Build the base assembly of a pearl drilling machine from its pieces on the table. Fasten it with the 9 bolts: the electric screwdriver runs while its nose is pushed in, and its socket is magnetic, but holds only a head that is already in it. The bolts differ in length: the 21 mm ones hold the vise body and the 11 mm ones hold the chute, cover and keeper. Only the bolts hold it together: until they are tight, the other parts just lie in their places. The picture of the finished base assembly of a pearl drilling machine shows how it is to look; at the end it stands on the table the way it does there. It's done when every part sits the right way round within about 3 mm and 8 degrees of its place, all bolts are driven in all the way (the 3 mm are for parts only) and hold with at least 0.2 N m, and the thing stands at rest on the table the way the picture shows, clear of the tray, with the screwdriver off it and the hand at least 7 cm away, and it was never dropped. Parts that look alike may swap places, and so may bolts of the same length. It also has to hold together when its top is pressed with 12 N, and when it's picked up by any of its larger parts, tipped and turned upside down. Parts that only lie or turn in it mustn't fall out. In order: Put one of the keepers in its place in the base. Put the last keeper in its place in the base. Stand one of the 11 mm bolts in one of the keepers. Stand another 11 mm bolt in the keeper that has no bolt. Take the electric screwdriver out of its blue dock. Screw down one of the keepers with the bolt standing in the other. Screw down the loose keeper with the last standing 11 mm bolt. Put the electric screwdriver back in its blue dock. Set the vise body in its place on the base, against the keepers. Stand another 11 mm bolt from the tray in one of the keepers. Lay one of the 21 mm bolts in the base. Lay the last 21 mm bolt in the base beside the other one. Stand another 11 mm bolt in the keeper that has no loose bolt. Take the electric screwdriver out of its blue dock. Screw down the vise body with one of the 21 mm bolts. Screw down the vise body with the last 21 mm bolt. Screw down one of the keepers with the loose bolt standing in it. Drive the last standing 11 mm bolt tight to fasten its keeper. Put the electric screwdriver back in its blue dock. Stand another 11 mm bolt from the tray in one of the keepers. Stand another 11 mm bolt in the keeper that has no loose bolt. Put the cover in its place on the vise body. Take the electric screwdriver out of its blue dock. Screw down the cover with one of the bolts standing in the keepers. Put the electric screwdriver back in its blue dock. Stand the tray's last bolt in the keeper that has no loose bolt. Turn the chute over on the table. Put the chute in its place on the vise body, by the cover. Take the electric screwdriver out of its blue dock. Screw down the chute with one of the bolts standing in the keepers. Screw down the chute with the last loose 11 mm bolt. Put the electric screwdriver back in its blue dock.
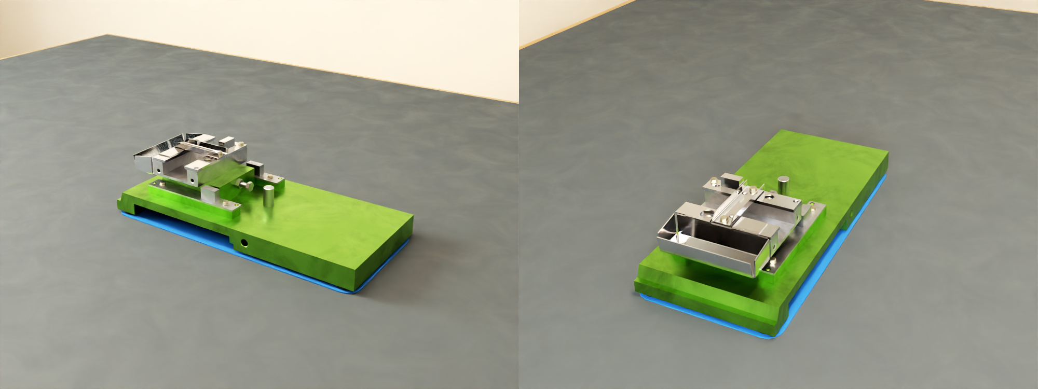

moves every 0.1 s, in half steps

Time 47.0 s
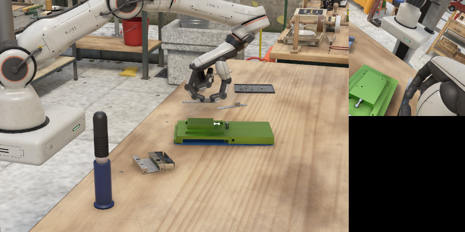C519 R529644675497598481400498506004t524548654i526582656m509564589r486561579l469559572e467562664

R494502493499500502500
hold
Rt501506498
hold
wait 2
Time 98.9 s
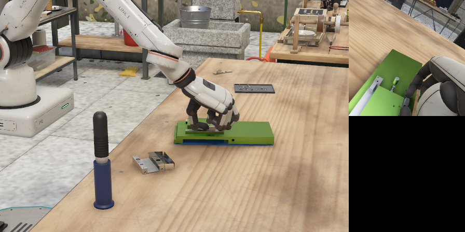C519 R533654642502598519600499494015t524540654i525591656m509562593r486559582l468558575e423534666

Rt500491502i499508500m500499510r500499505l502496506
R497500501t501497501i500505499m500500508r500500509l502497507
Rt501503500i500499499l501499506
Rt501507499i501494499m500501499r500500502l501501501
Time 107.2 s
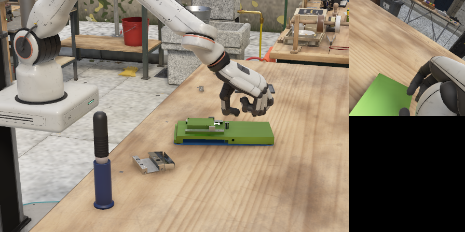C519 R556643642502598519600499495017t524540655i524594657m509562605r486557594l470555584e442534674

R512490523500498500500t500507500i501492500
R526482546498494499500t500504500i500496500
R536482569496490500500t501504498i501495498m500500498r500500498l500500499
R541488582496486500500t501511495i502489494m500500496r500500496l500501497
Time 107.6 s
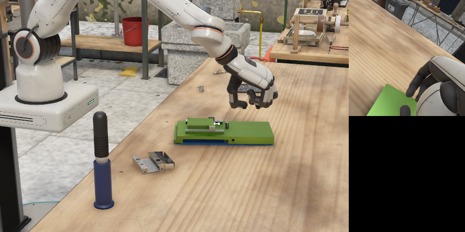C519 R562640653500598518600500500008t525545654i525587655m509562604r486557593l470555584e444534677

R543492590494484500500t502519491i503481490m500500495r500500496l501500496
R542492591494482500500t502520492i503482491m500500495r500500496l501501496
R537492594494482498500t502514495i502488495m500500495r500500496l501501496
R531494591496482498500t501511497i501491498m500500496r500501496l500500497
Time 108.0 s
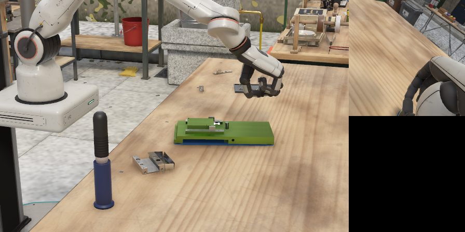C519 R571639673498599513599500513000t525559650i527575651m509562597r486557587l471557578e449535684

R528494592496482498500t499492505i498508507m499500507r500500506l500499506
R531496596494482498500
R527498596494482498500l499501505
R523498594496482498500l499500501
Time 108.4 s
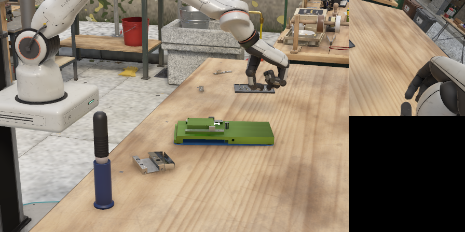C519 R577639691497600508597501526000t524551654i526582657m509562605r486557593l471556584e453538691

R519498595497482497500i500501500m500500501
R517500598497482497500
R513500599495484496500
R509502597495484496500
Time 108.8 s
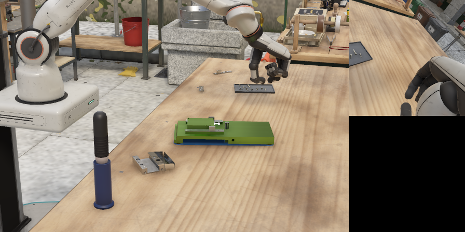C519 R581640715498600504592501540001t524550654i526583657m509562605r486557594l470555584e457540698

R507504601497484497500
R505506596497484497500
R503510597497486497500
R499514601497486497500
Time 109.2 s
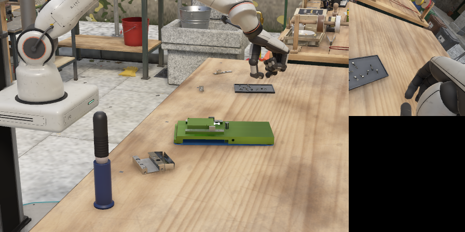C519 R583642736499600500587501550001t524550654i526583657m509562605r486557594l470555584e460543707

R497516590499490497500
R499514575499492497500
R496518555
R495520537
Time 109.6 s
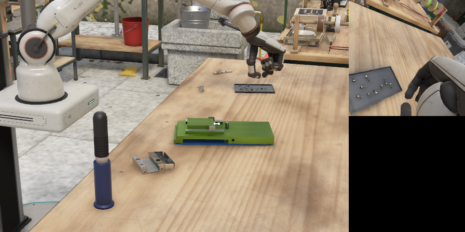C519 R583647752500600498584501554001t524550654i526583657m509562605r486557594l470555584e462546714

R497512518
hold
hold
hold
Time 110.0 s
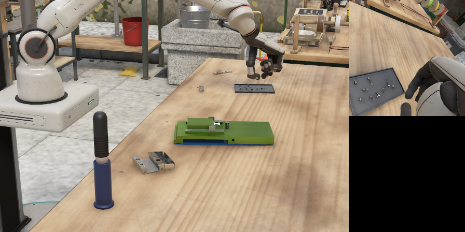C519 R583648753500600499584501554001t524550654i526583657m509562605r486557594l470555584e462547715

hold
hold
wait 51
B501504500
B504514500
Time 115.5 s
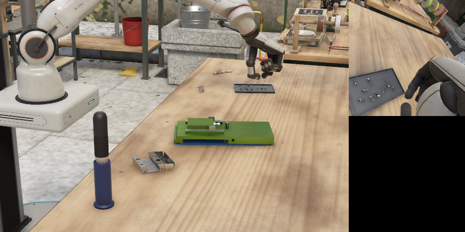C519 R584648754500600499584500554001t524550654i526583657m509562605r486557594l470555584e462547715

B507528500
B509539500
R498500504 B511548501
B514555501
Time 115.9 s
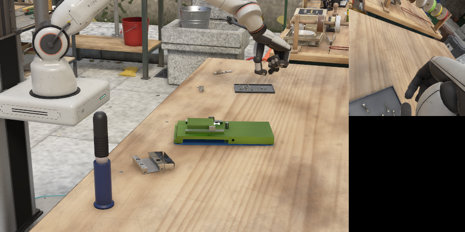C519 R593648770500600499584500554001t524550654i526583657m509562605r486557594l470555584e471547729

B515561500
B515561500
B514558501
B513553501
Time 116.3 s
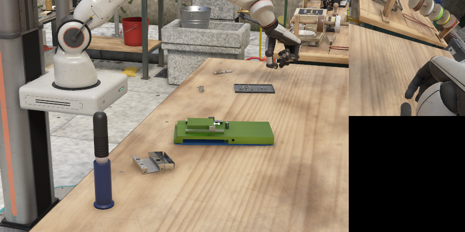C519 R607648794500600499584501554001t524550654i526583657m509562605r486557594l470555584e485547752

B512547500
B509536500
B506526501
B503513501
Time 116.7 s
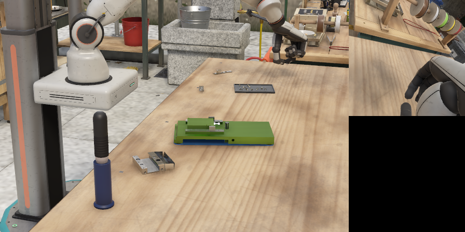C519 R615648807500600499584501555001t524550654i526583657m509562605r486557594l470555584e494546767

hold
hold
hold
hold
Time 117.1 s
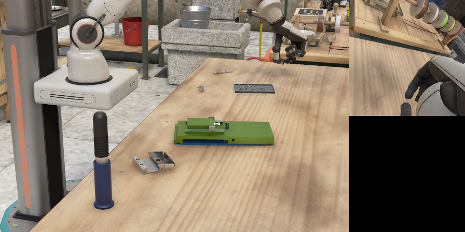C519 R615648807500600499584501555001t524550654i526583657m509562605r486557594l470555584e494547768

hold
hold
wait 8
R488492486500490500500
R479486474500478500500
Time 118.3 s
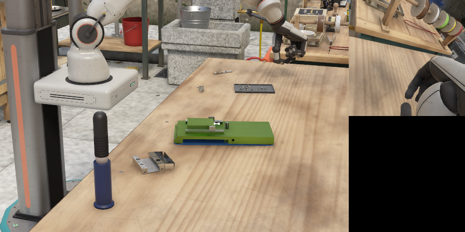C519 R614648806500600499582501557001t524550654i526583657m509562605r486557594l470555584e494546767

R474484463500466500500
R471488462502454501500
R470490459502446501500
R467492456501442503500
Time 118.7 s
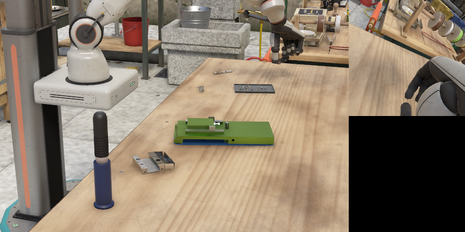C519 R608645798502600498560500580001t524550654i526583657m509562605r486557594l470555584e495546761

R465496455501438503500
R464498457501438503500
R464502461501440503500
R465506459500438504500
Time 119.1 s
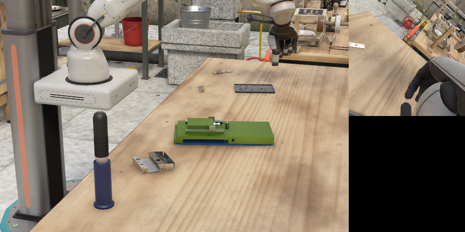C519 R601645790503600499518501598001t524550654i526583657m509562605r486557594l470555584e499552756

R465508459500438504500
R464508457500438504500
R464506457500440504500
R465506459498442504500
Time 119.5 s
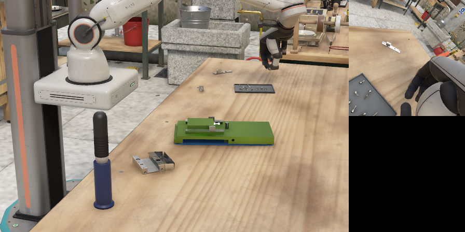C519 R594647781502600500472500596001t524550654i526583657m509562605r486557594l470555584e506562753

R464510461498446504500
R465514466498454504500
R467520469498468504500
R473524476498484504500
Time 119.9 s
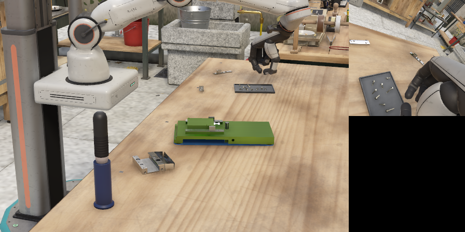C519 R587650774502600501442501581001t524550654i526583657m509562605r486557594l470555584e508568753

R482518486
R492506494499498502500
R496498498
hold
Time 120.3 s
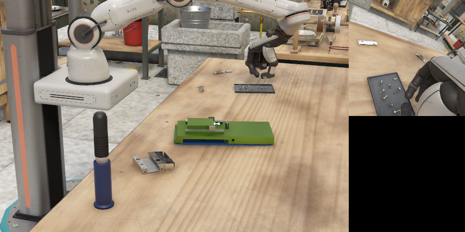C519 R585652772501600500439500580001t524550654i526583657m509562605r486557594l470555584e508568753

hold
hold
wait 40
R492506492500494500500
R484522482500486500500
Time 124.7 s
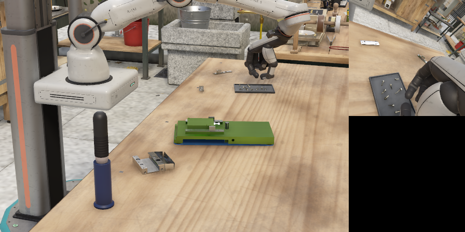C519 R584654771501600500437500577001t524550654i526583657m509562605r486557594l470555584e508568753

R481530477500478500500
R484526480500476500500
R489522489500482500500
R496520494500490500500
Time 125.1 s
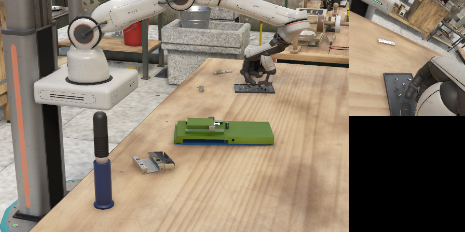C519 R582660768501600501426500567001t524550654i526583657m509562605r486557594l470555584e509571753

R497514497
hold
R498498499
hold
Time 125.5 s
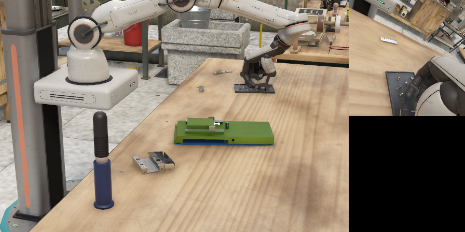C519 R582661767501600501425500567001t524550654i526583657m509562605r486557594l470555584e510572753

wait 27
R498500499
R497504501
R497504501
R497504501
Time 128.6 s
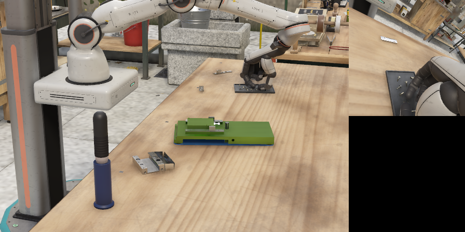C519 R582662768500600500425500567001t524550654i526583657m509562605r486557594l470555584e510573753

R497502501
R496504500
R498504499
R498498499
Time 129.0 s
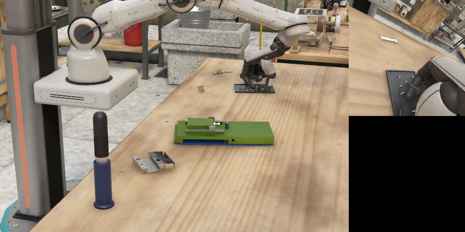C519 R582663768501600500426500567000t524550654i526583656m509562605r486557594l470555584e510573753

hold
hold
hold
hold
Ri499501500
hold
hold
Ri499500501
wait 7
Ri499501500
hold
hold
Ri499501501
hold
hold
R498498499
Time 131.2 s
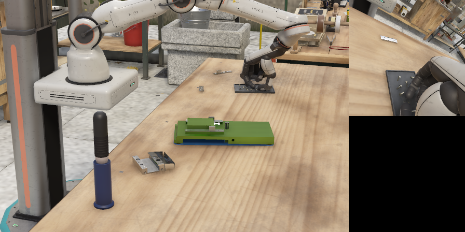C519 R582663768501600500425500567001t524550654i525583657m509562605r486557594l470555584e510573753

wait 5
Rt500505500i500495500
Ri501495500
Ri501495500
Rt500503500i501495500
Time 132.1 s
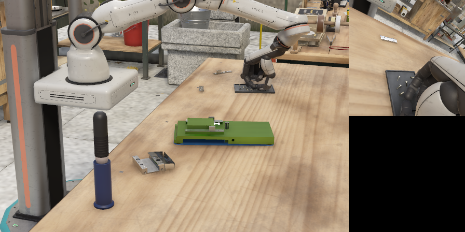C519 R582663768501600500426500567000t524555654i526579657m509561605r486557594l470555584e510573753

Rt500503500i500495500
Rt500503500
Rt500499500i500499500
Rt500502498i500497498m500500499r500500499l500500499
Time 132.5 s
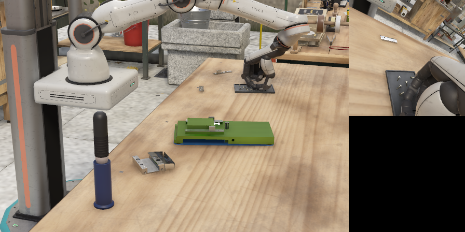C519 R582663768501600500426500567000t524557655i526576657m509561605r486557594l470555584e510573753

Rt501505497i501494497m500500496r500500496l501500496
Rt501506498i501494497m500500495r500500496l501501496
Rt501505498m500500495r500500496l501501496
Rm500500495r500500496l501501496
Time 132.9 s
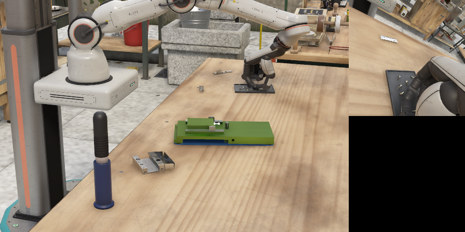C519 R582663768501600500426500567000t525557654i527573656m509561600r486557589l471556580e510573753

Rm500500496r500500496
Rm500500496r500501496l500501497
Rm500500496r500501496l500500497
Rt501506497m500500496r500501496l500501497
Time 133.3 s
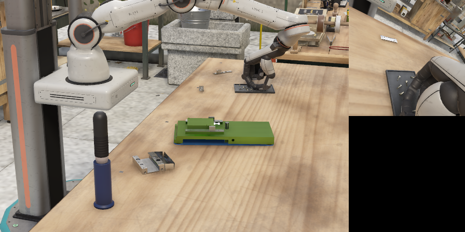C519 R582663768501600500426500567000t525557654i527573656m509562595r486558585l471557576e510573753

R498496499m500500496r499501496l500501497
R498486499m500501497
R499476497r499502498l499501499
R499474497m500502498l499501499
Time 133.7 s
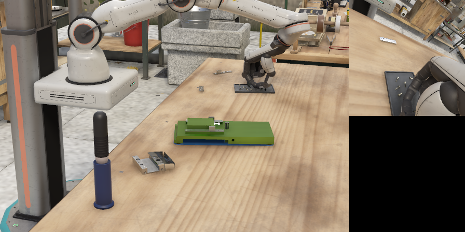C519 R582660768501600501425500567000t525557654i527573656m509562590r486559580l470558573e510572753

R497478497r500502499
R499486497
Rr500501499
hold
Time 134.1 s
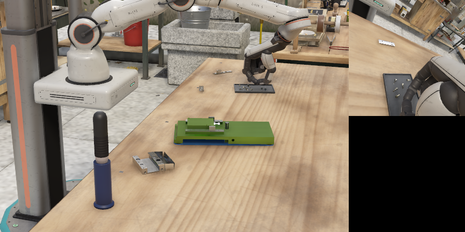C519 R582657768501600501425500567000t525557654i527573656m509564589r486561579l469559572e510571753

hold
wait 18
Ri501496499
hold
hold
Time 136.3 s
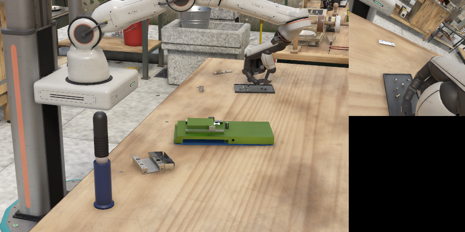C519 R582658768501600500425500567000t525557655i527573657m509564589r486561579l469559572e510572753

Rt501506496
hold
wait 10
Ri500497498
hold
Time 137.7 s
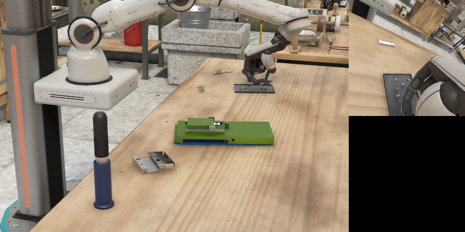C519 R582658768501600500426500567000t525557655i527573657m509564589r486561579l469559572e510572753

hold
hold
hold
R497492497500502500500
R496472483501508498500
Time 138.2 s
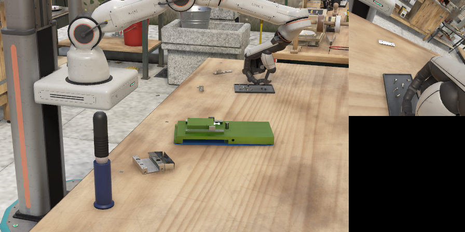C519 R582657767500600500426500567000t525557654i527574656m509564589r486561579l469559572e510571753

R493454469503514497500
R491456459507524499500
R491470455509532499500
R493482456511536500500
